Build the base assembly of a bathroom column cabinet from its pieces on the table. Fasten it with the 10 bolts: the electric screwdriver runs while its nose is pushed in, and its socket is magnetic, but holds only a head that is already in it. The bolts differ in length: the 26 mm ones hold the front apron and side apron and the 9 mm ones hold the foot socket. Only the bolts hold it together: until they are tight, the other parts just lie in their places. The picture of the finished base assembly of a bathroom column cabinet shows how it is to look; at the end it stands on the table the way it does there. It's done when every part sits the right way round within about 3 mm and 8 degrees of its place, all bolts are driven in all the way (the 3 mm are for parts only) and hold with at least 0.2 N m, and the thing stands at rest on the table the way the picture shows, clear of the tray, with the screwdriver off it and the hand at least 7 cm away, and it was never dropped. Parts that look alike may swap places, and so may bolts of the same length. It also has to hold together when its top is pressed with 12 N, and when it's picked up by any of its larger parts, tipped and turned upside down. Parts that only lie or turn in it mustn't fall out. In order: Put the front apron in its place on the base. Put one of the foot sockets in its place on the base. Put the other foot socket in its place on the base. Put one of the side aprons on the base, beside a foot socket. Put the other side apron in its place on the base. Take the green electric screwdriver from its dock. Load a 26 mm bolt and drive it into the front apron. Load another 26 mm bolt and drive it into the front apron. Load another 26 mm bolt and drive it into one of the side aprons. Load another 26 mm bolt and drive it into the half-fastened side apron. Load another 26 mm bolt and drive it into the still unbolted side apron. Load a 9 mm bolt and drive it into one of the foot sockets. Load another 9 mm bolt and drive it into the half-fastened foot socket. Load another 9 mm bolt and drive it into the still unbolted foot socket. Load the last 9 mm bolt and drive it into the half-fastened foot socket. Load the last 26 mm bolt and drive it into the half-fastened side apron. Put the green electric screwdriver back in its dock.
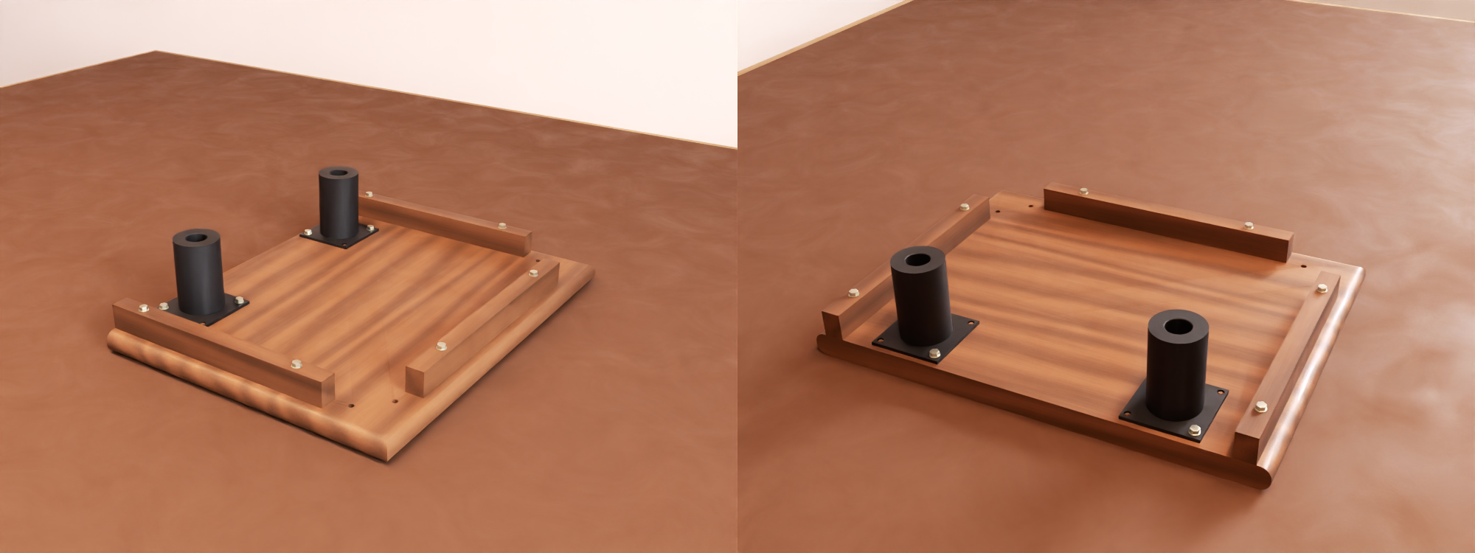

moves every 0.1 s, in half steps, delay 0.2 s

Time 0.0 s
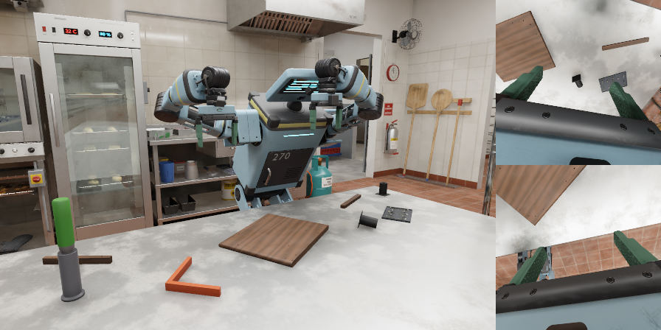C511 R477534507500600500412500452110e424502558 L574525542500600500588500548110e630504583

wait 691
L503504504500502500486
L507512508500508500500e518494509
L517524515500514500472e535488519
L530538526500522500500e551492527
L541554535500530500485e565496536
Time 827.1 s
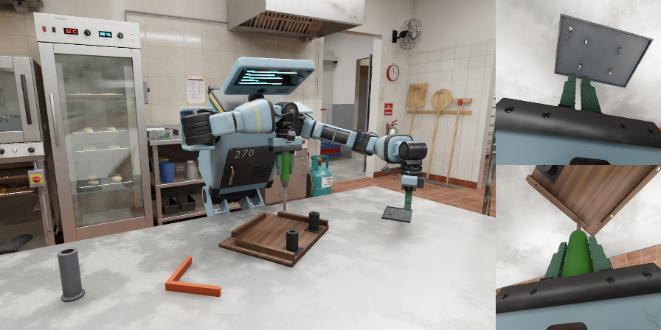C511 R534562521501600499407500463034e464519493 L649598526499600500550500587009e633546602

R500508500
hold
hold
hold
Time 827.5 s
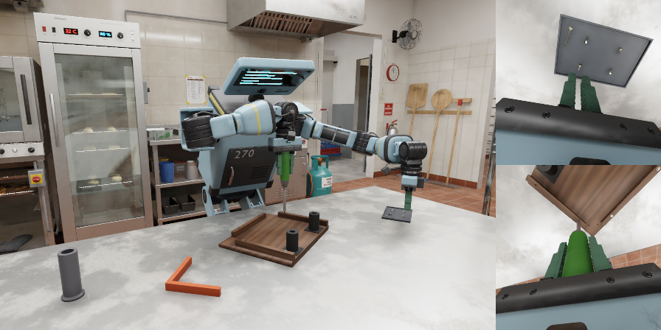C511 R534563521501600499407500463034e464522492 L649598526499600500550500587009e634547602

R499508502
hold
hold
R500508500
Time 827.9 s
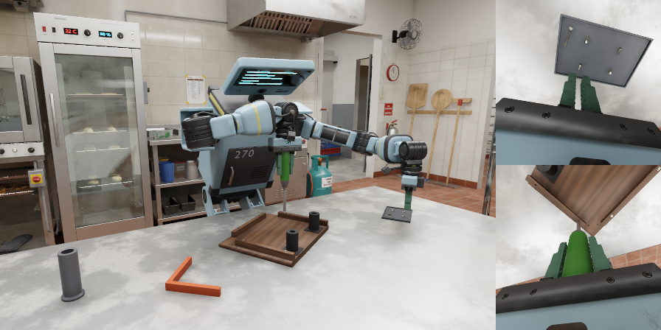C511 R534563521501600499407500463034e464522492 L649598526499600500550500587009e634547602

hold
hold
hold
R500508500
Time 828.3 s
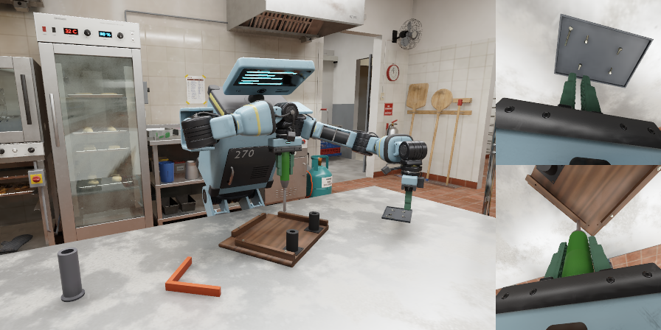C511 R534563521501600499407500463034e464522492 L649598526499600500550500587009e634547602

hold
hold
hold
R500508500
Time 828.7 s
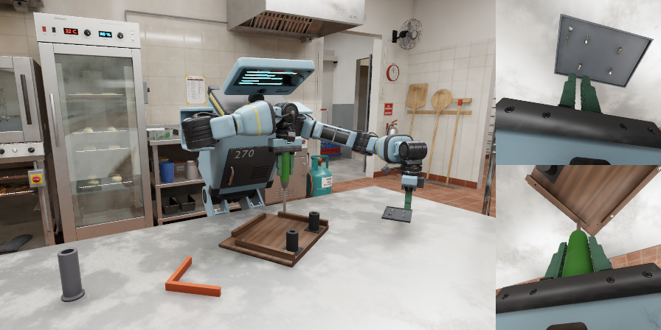C511 R534563521501600499407500463034e464522492 L649598526499600500550500587009e634547602

hold
hold
hold
R500508500
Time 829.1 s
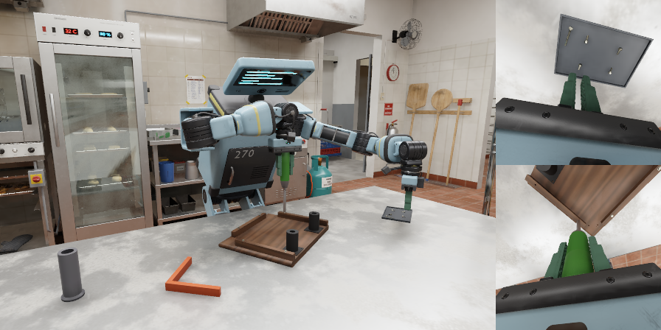C511 R534563521500600499407500463034e464522492 L649598526499600500550500587009e634547602

hold
hold
hold
R500508500
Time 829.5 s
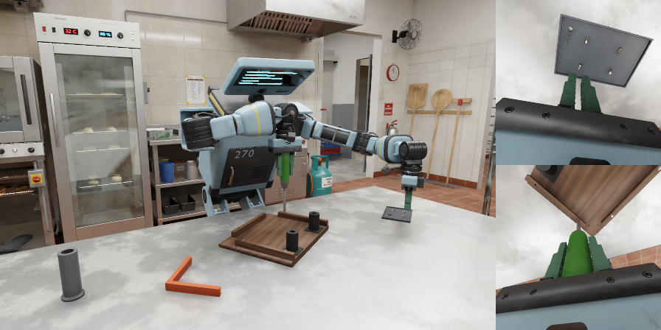C511 R534564521500600499407500463034e464522492 L649598526499600500550500587009e634547602

hold
hold
hold
R500508500
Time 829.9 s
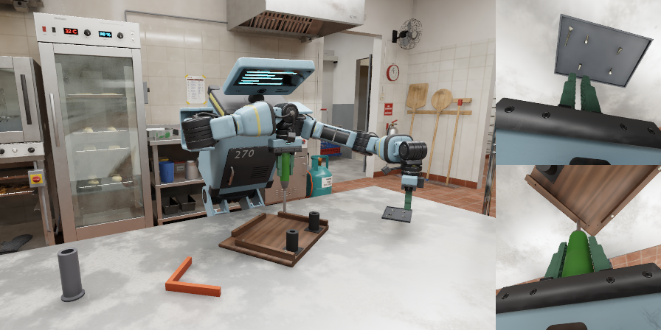C511 R534564521500600499407500463034e464522492 L649598526499600500550500587009e634547602

hold
hold
R500508500
hold
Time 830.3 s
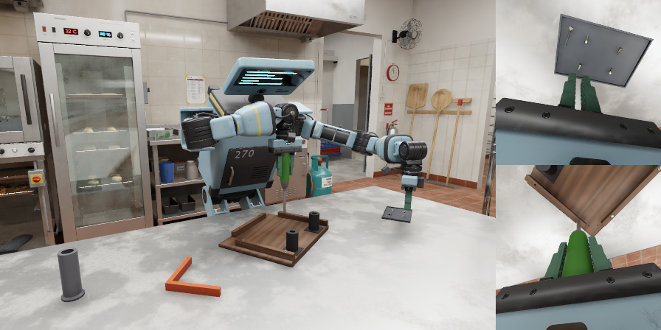C511 R534564521500600499407500463034e464522492 L649598526499600500550500587009e634547602

hold
R499508502
hold
R500508500
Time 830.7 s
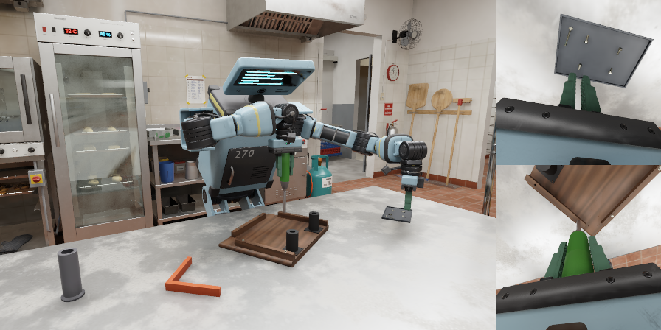C511 R534564521500600499407500463034e464522492 L649598526499600500550500587009e634547602

hold
R500508500
hold
hold
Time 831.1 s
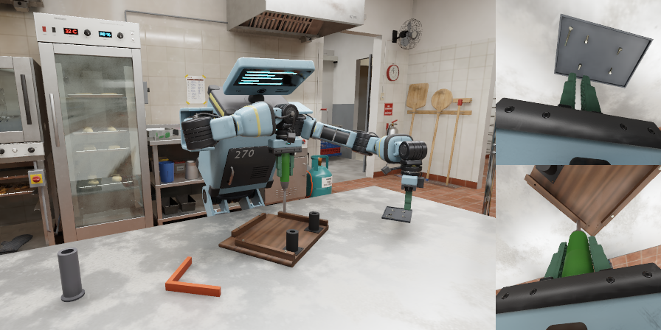C511 R534564521500600499407500463034e464522492 L649598526499600500550500587009e634547602

R500510500
hold
hold
hold
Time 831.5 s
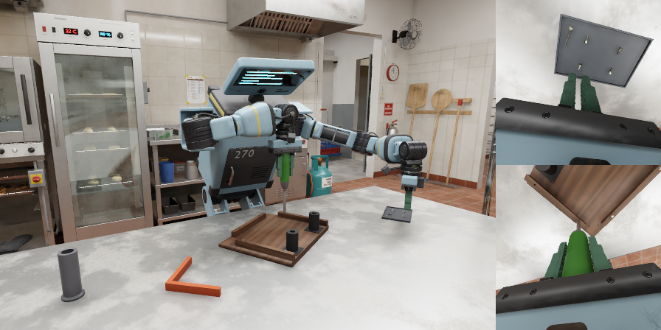C511 R534564521500600499407500463034e464523492 L649598526499600500550500587009e634547602

hold
hold
hold
hold
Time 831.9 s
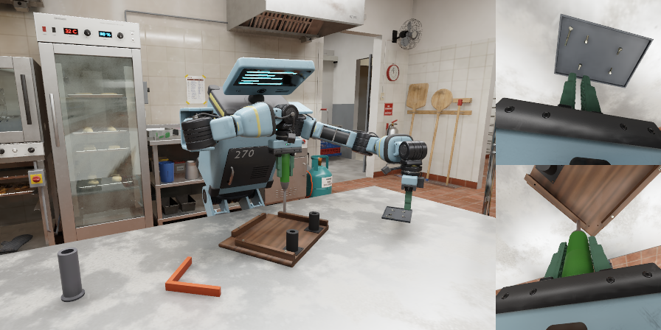C511 R534564521500600499407500463034e464523492 L649598526500600500550500587009e634547602

hold
hold
hold
hold
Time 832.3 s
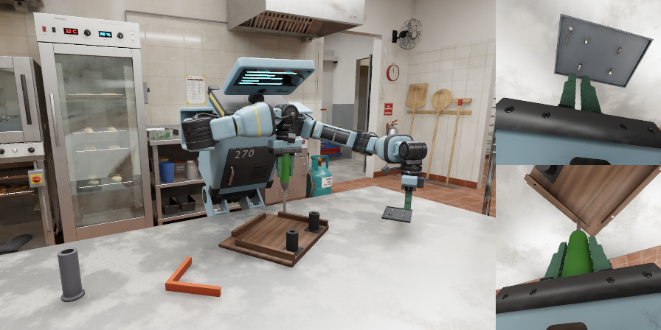C511 R534564521500600499407500463034e464523492 L649598526499600500550500587009e634547602

hold
hold
hold
hold
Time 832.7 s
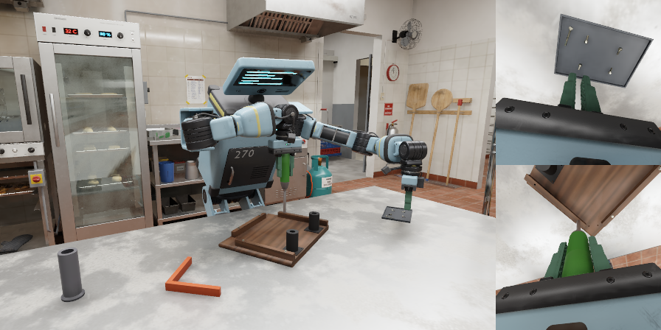C511 R534564521500600499407500463034e464523492 L649598526499600500550500587009e634547602

hold
hold
hold
hold
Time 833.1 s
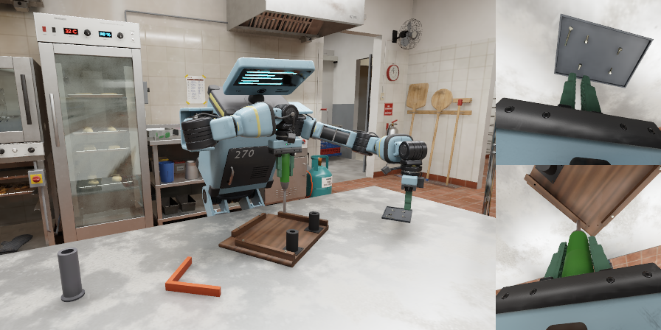C511 R534564521500600499407500463034e464523492 L649598526499600500550500587009e634547602

hold
hold
hold
hold
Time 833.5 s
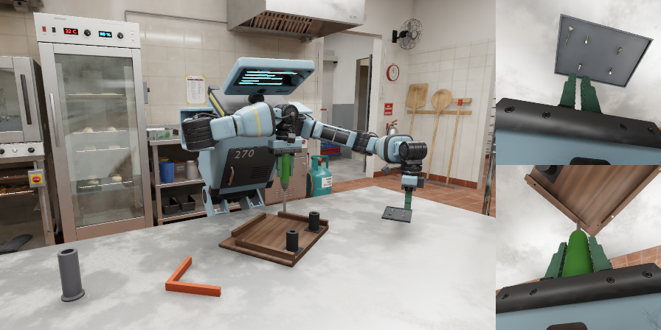C511 R534564521500600499407500463034e464523492 L649598526499600500550500587009e634547602

hold
hold
hold
hold
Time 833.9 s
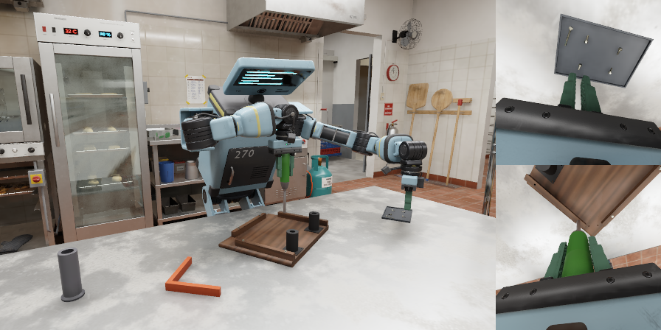C511 R534564521500600499407500463034e464523492 L649598526500600500550500587009e634547602

hold
hold
hold
hold
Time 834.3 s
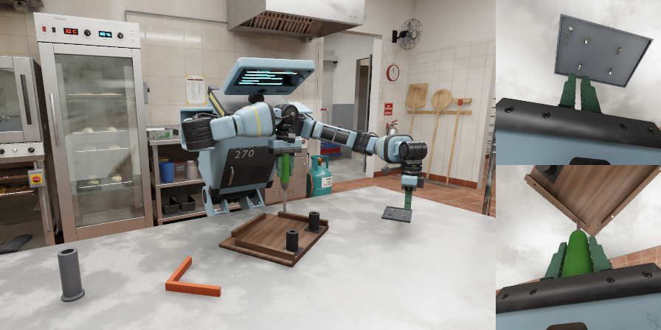C511 R534564521500600499407500463034e464523492 L649598526500600500550500587009e634547602

hold
hold
hold
hold
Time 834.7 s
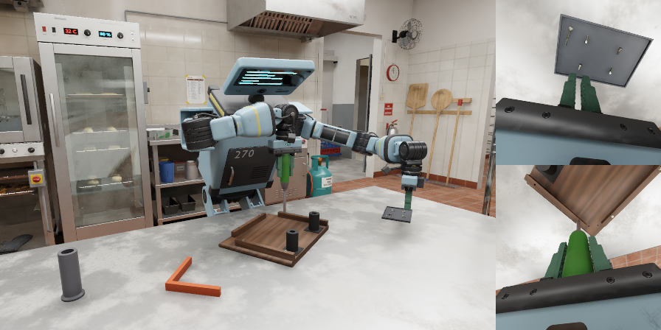C511 R534564521500600499407500463034e464523492 L649598526499600500550500587009e634547602

hold
hold
hold
hold
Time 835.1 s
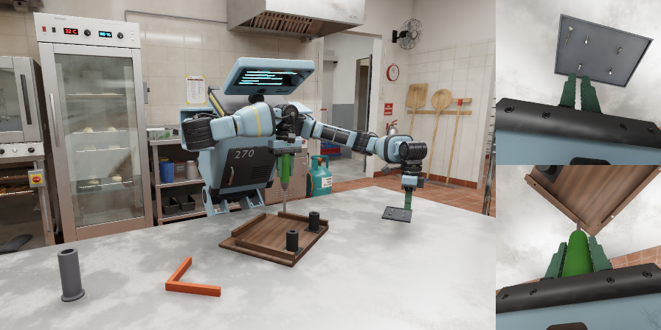C511 R534564521500600499407500463034e464523492 L649598526499600500550500587009e634547602

hold
hold
hold
hold
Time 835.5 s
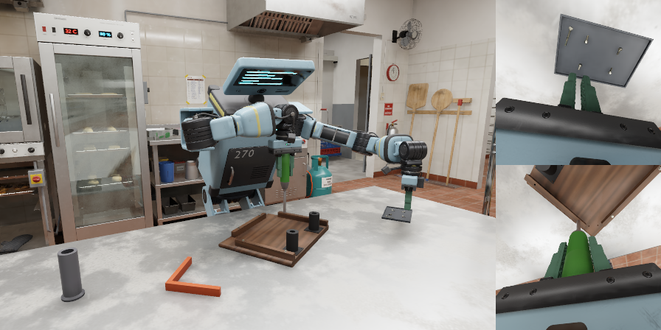C511 R534564521500600499407500463034e464523492 L649598526500600500550500587009e634547602

hold
hold
hold
L500502500
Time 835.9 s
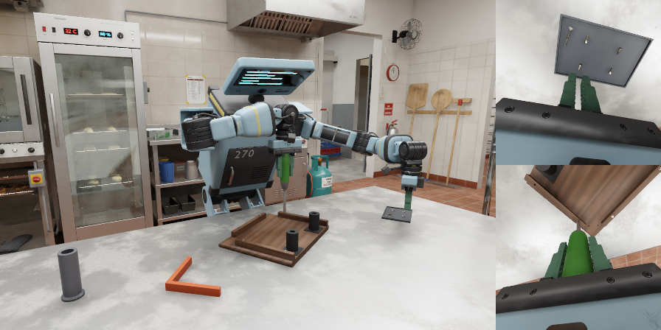C511 R534564521500600499407500463034e464523492 L649598526500600500550500587009e634547602

L500506500
L500512500
L500518500
L500522500
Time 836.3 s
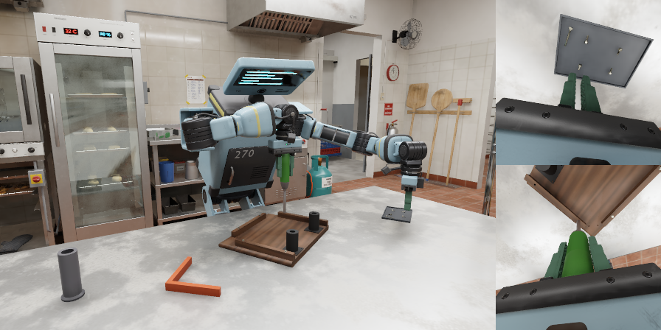C511 R534564521500600499407500463034e464523492 L648599527500600500550500587009e634547602

L502522501
L501518498
L501512498
L501508498
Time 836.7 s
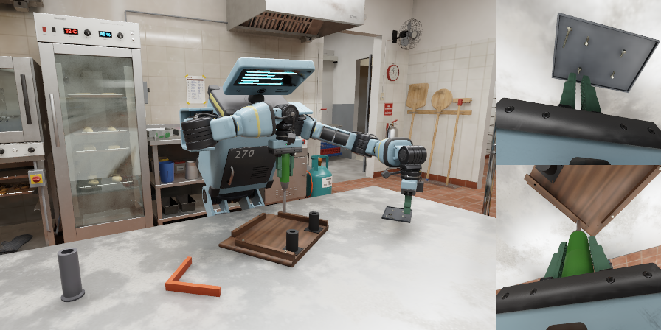C511 R534564521500600499407500463034e464523492 L649603527499600500550500587009e633549602

hold
hold
L500500500
hold
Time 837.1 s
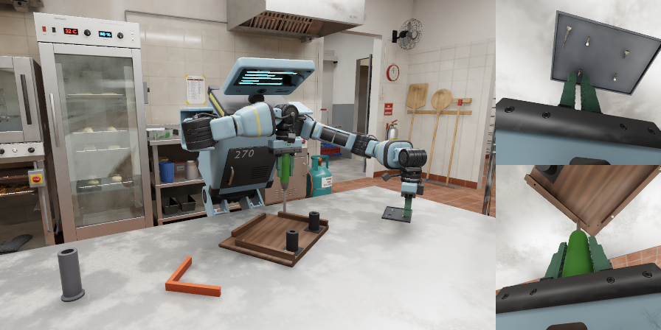C511 R534564521500600499407500463034e464523492 L649605526499600500550500587009e633549602

hold
hold
hold
hold
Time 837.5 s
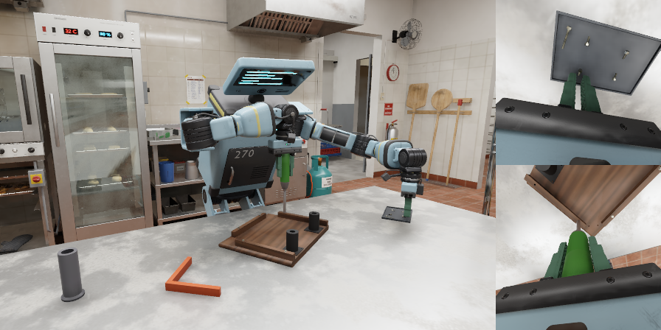C511 R534564521500600499407500463034e464523492 L649605526499600500550500587009e633549602

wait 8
L498504499
L498506499
L500508500
L500508500
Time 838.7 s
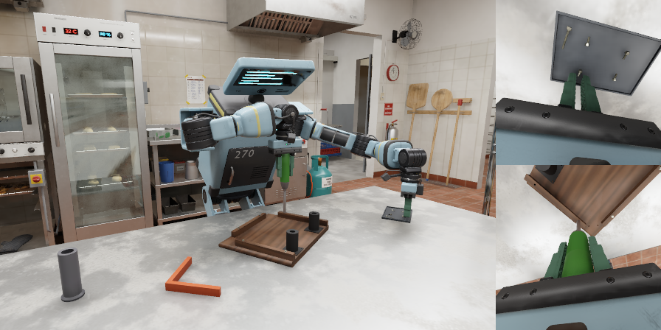C511 R534564521500600499407500463034e464523492 L649605526499600500550500587009e633549602

L500506500
L500506500
L500508500
L500508500
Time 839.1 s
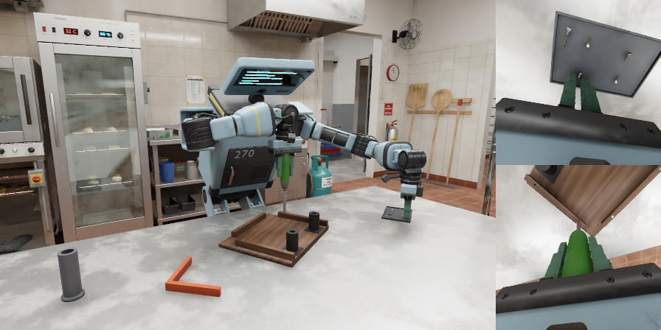C511 R534564521500600499407500463034e464523492 L648606526499600500550500587009e632550602

L500500500
hold
hold
hold
hold
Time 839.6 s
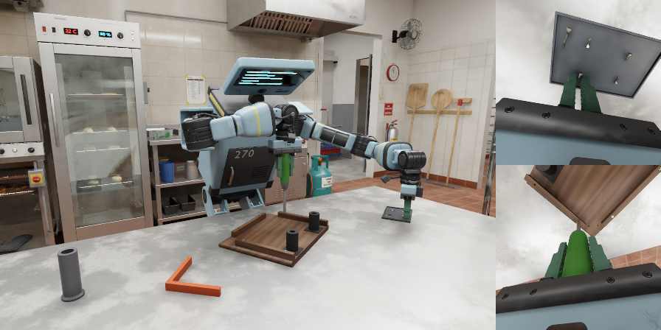C511 R534564521500600499407500463034e464523492 L648607527500600500550500587009e632550602

hold
L501502498500500500497
hold
hold
L500500500500500500506
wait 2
L501502498500500500497
